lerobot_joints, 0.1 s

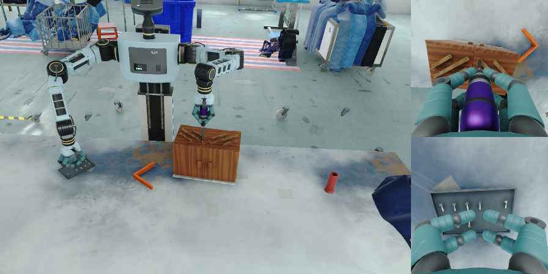R joints 77 48 -110 74 -90 57 -109, 517 -322 781, 3 3 -100, 72 -69 0, 10, tips 19 -13 109, 19 13 109, -19 12 110, -19 -13 109. L joints 107 54 -97 87 -81 97 -57, 519 302 1083, 0 1 -100, 0 -100 -1, 9, tips 18 13 130, 19 -13 130, -19 -7 129, -19 6 130. Torso joints 727. Base. Camera 1777 289 1832, -83 2 -56, -1 100 5
{"right_j1.pos": 76.7, "right_j2.pos": 48.2, "right_j3.pos": -110.0, "right_j4.pos": 73.9, "right_j5.pos": -90.0, "right_j6.pos": 56.8, "right_j7.pos": -109.1, "right_grip.pos": 9, "right_thumb_x.pos": 18.6, "right_thumb_y.pos": -13.1, "right_thumb_z.pos": 108.8, "right_index_x.pos": 18.6, "right_index_y.pos": 12.9, "right_index_z.pos": 108.9, "right_middle_x.pos": -18.6, "right_middle_y.pos": 12.4, "right_middle_z.pos": 109.6, "right_ring_x.pos": -18.6, "right_ring_y.pos": -12.8, "right_ring_z.pos": 109.0, "left_j1.pos": 106.5, "left_j2.pos": 54.0, "left_j3.pos": -97.0, "left_j4.pos": 87.0, "left_j5.pos": -81.1, "left_j6.pos": 96.8, "left_j7.pos": -56.9, "left_grip.pos": 8, "left_thumb_x.pos": 18.2, "left_thumb_y.pos": 12.7, "left_thumb_z.pos": 129.5, "left_index_x.pos": 18.6, "left_index_y.pos": -12.6, "left_index_z.pos": 130.0, "left_middle_x.pos": -18.6, "left_middle_y.pos": -6.6, "left_middle_z.pos": 129.4, "left_ring_x.pos": -18.6, "left_ring_y.pos": 5.8, "left_ring_z.pos": 129.8, "t1.pos": 726.8, "forward.pos": 0.0, "left.pos": 0.0, "turn_left.pos": 0.0}

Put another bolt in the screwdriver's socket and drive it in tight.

{"right_j1.pos": 76.7, "right_j2.pos": 48.1, "right_j3.pos": -110.0, "right_j4.pos": 73.7, "right_j5.pos": -90.0, "right_j6.pos": 56.9, "right_j7.pos": -109.2, "right_grip.pos": 9, "right_thumb_x.pos": 18.6, "right_thumb_y.pos": -13.1, "right_thumb_z.pos": 108.8, "right_index_x.pos": 18.6, "right_index_y.pos": 13.0, "right_index_z.pos": 108.8, "right_middle_x.pos": -18.6, "right_middle_y.pos": 12.5, "right_middle_z.pos": 109.5, "right_ring_x.pos": -18.6, "right_ring_y.pos": -12.4, "right_ring_z.pos": 109.3, "left_j1.pos": 105.9, "left_j2.pos": 54.0, "left_j3.pos": -97.2, "left_j4.pos": 86.9, "left_j5.pos": -81.2, "left_j6.pos": 96.2, "left_j7.pos": -57.0, "left_grip.pos": 0, "left_thumb_x.pos": 16.0, "left_thumb_y.pos": -13.2, "left_thumb_z.pos": 113.5, "left_index_x.pos": 23.6, "left_index_y.pos": 28.4, "left_index_z.pos": 95.0, "left_middle_x.pos": -11.6, "left_middle_y.pos": 17.4, "left_middle_z.pos": 113.4, "left_ring_x.pos": -11.6, "left_ring_y.pos": -20.2, "left_ring_z.pos": 111.9, "t1.pos": 726.5, "forward.pos": 0.0, "left.pos": 0.0, "turn_left.pos": 0.0}
